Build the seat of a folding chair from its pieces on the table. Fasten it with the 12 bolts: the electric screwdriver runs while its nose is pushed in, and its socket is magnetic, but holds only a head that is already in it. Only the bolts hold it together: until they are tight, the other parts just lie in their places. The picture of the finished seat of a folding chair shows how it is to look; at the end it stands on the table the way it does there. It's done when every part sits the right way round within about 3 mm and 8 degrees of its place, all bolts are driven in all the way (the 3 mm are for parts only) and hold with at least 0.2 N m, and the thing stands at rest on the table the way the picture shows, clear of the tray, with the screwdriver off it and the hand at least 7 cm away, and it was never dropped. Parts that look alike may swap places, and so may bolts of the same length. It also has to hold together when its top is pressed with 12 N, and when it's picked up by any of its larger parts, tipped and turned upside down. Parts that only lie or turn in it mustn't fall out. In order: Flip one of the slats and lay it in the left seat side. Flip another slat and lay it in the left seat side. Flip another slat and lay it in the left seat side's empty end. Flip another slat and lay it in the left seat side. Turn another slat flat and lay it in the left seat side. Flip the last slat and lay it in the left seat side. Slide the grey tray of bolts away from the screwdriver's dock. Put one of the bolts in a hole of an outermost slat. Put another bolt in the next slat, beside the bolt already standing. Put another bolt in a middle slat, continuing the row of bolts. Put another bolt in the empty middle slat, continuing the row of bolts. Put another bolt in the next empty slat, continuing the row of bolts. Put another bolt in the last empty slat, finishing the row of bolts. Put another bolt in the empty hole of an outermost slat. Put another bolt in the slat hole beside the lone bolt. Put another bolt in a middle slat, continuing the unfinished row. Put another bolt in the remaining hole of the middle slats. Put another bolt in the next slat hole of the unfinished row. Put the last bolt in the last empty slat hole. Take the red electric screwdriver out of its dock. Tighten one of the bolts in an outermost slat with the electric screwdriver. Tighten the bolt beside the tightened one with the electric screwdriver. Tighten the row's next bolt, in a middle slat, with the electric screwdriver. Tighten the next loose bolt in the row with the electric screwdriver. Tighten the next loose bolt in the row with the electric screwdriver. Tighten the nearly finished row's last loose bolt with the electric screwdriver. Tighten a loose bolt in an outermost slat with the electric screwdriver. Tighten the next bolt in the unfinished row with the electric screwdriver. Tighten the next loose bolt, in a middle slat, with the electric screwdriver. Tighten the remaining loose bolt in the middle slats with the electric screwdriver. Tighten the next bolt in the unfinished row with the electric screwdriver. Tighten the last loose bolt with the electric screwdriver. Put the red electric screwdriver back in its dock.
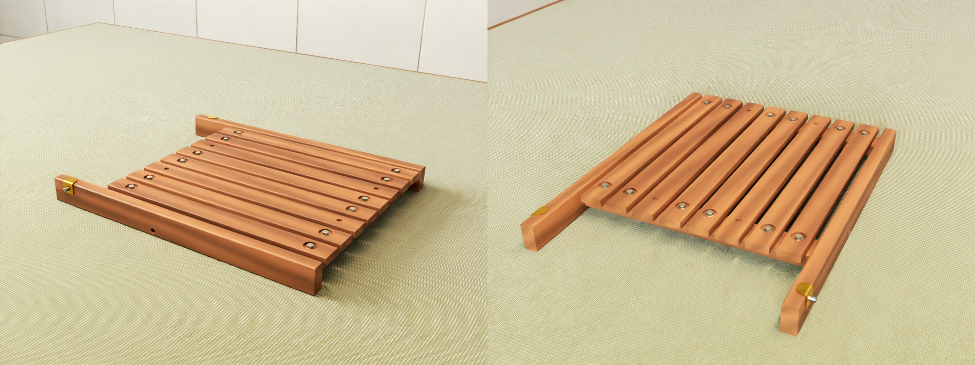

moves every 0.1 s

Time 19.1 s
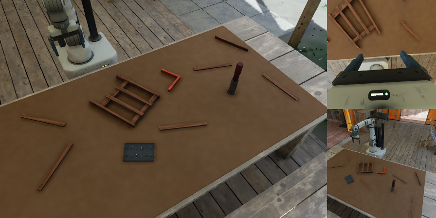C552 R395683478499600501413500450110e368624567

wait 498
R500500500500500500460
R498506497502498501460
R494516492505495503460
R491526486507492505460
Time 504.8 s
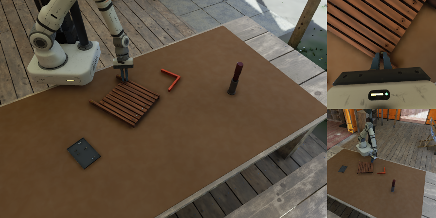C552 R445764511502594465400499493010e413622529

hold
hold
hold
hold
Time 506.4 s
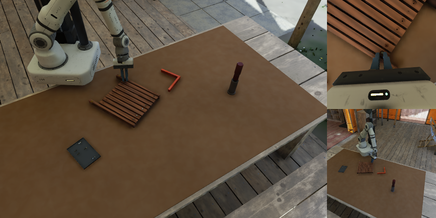C552 R445764511502594465400499493010e413622529

hold
hold
hold
hold
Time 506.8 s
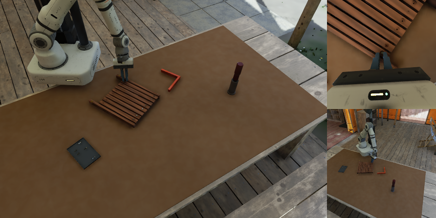C552 R445764511502594465400499493010e413622529

hold
hold
hold
hold
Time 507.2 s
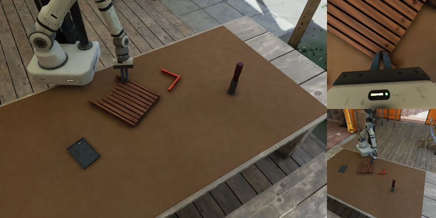C552 R445764511502594465400499493010e413622529

hold
hold
hold
hold
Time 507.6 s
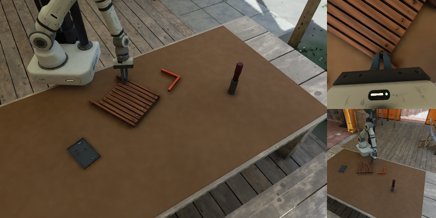C552 R445764511502594465400499493010e413622529

hold
hold
hold
hold
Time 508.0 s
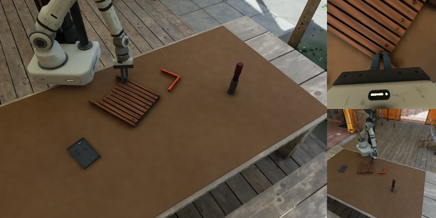C552 R445764511502594465400499493010e413622529

hold
hold
hold
hold
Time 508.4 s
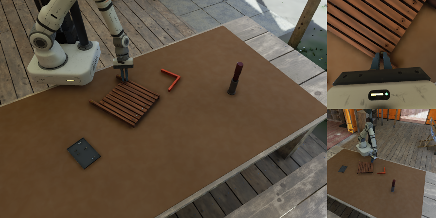C552 R445764511502594465400499493010e413622529

hold
hold
hold
hold
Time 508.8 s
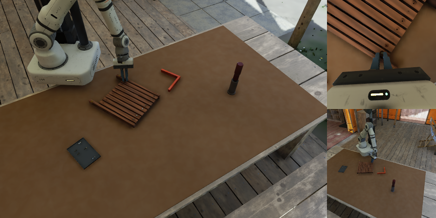C552 R445764511502594465400499493010e413622529

hold
hold
hold
hold
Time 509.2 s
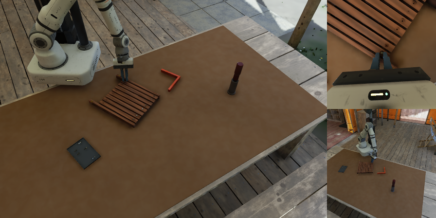C552 R445764511502594465400499493010e413622529

hold
hold
hold
hold
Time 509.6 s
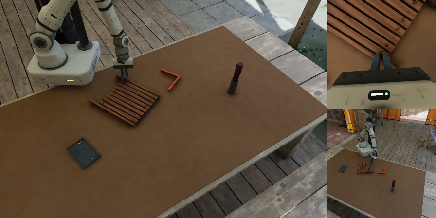C552 R445764511502594465400499493010e413622529

hold
hold
hold
hold
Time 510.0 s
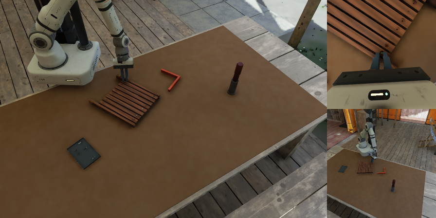C552 R445764511502594465400499493010e413622529

hold
hold
hold
hold
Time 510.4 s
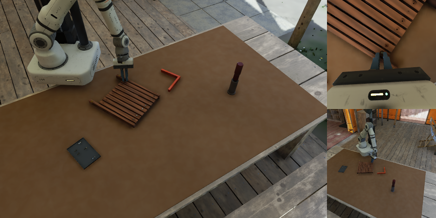C552 R445764511502594465400499493010e413622529

hold
hold
hold
hold
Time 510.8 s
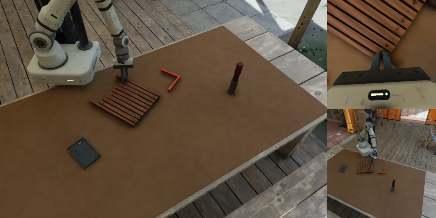C552 R445764511502594465400499493010e413622529

hold
hold
hold
hold
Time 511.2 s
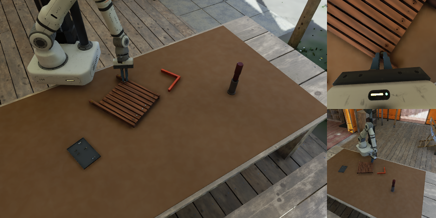C552 R445764511502594465400499493010e413622529

hold
hold
hold
hold
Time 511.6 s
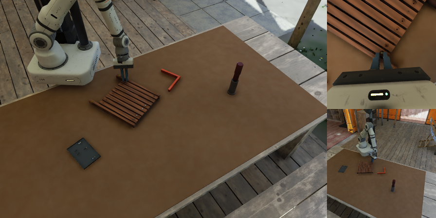C552 R445764511502594465400499493010e413622529

hold
hold
hold
hold
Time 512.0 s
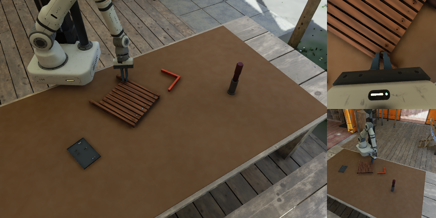C552 R445764511502594465400499493010e413622529

hold
hold
hold
hold
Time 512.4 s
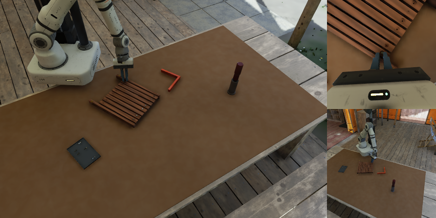C552 R445764511502594465400499493010e413622529

hold
hold
hold
hold
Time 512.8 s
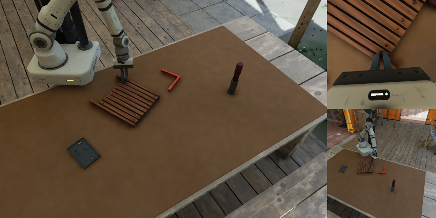C552 R445764511502594465400499493010e413622529

hold
hold
hold
hold
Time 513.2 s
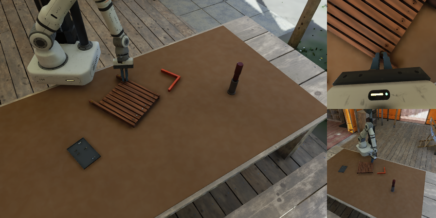C552 R445764511502594465400499493010e413622529

hold
hold
hold
hold
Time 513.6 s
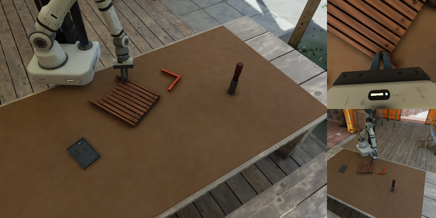C552 R445764511502594465400499493010e413622529

hold
hold
hold
hold
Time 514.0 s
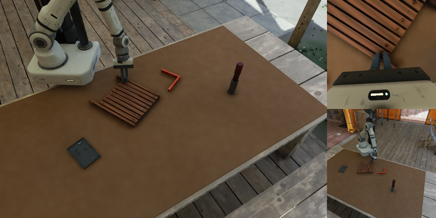C552 R445764511502594465400499493010e413622529

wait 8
R499499499
R499491498499499501500
R500484495499498502500
R501485486498493505500
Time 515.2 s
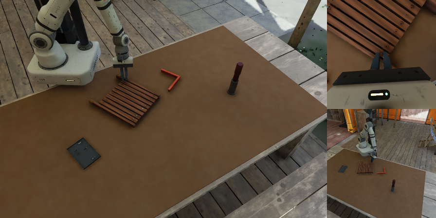C552 R445761510501593464400498491010e410619529

R501492475496489508500
R501498469495487511500
R500500468496486512500
R498500468496486512500
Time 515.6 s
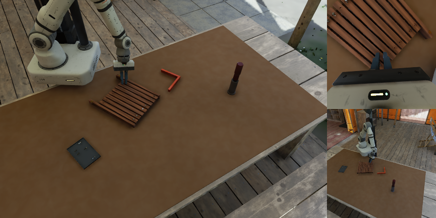C552 R445759498495591459405483474010e411620523

R497499468496486512500
R496499469497486512500
R495499469497487513500
R494499469498487513500
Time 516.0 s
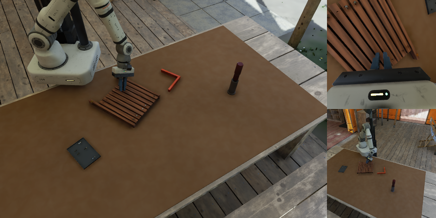C552 R443759485487587453417465457010e413622517

R494498469498487514500
R493498470499487514500
R493498470499488514500
R492499470500488514500
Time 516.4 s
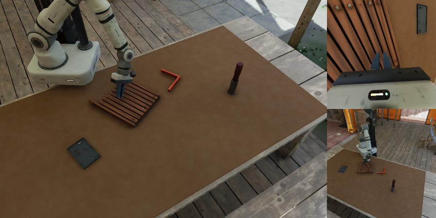C552 R440758472479583449435449443010e415624510

R492500470500488514500
R491499470501489515500
R490499471501489515500
R489498472502489515500
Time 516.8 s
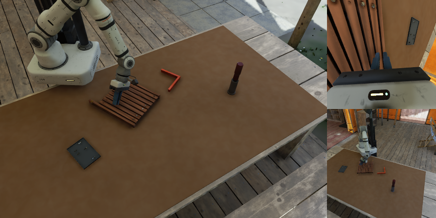C552 R437758459471579446458438433010e416627503

R488499472502489515500
R487499473503490515500
R486499474504490515500
R485499474504491516500
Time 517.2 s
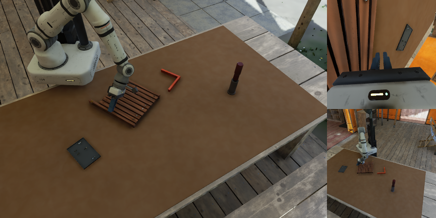C552 R431757448462574444483435425010e416630495

R484500474504491516500
R483500474505491515500
R482498474506491515500
R482499475506492515500
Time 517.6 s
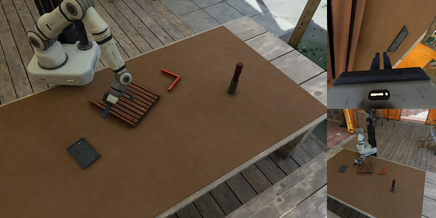C552 R424757437453569444508441420010e415633488

R482501476507492516500
R481501477507492516500
R480501477507493515500
R480501478508493515500
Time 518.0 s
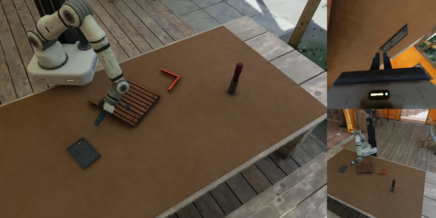C552 R416758427444563446529454416010e414637480

R480501479509494515500
R479500479509494515500
R478500479510494515500
R478500479510494515500
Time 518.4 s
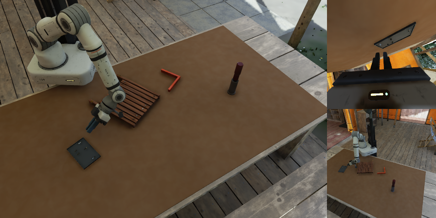C552 R407758417436557449545474415010e412641472

R478502481510495514500
R480507483509496513500
R483513486508496511500
R490518492506497507500
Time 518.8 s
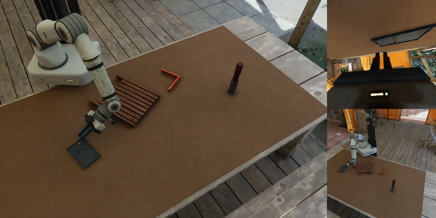C552 R399761410428551452554496416010e411647465

R496518497
R499511500
hold
R500500500
